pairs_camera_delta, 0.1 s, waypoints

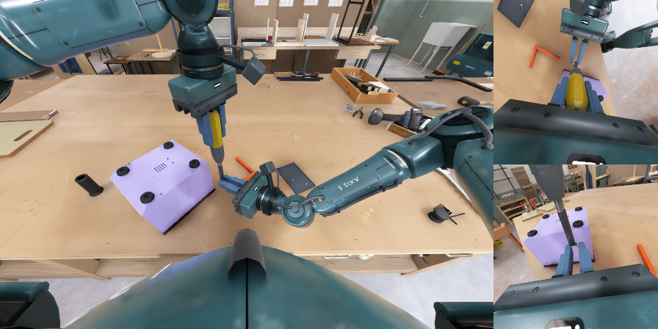R -59 48 459, -81 -25 53, 56 -60 58, 12. L -68 -62 347, 0 69 72, -56 60 -58, 29. Base. Head 0 46. Camera 545, 0 -69 -72

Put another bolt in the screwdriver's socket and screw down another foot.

R: position x=+0 y=+0 z=+0 rotation rx=-0.1 ry=-0.1 rz=+0.5 grip=+3 | L: position x=+0 y=+0 z=+0 rotation rx=-0.1 ry=-0.3 rz=-0.7 grip=-29 | base forward=+0 left=+1 turn_left=+0.0 | head pan=+0.0 tilt=-0.2
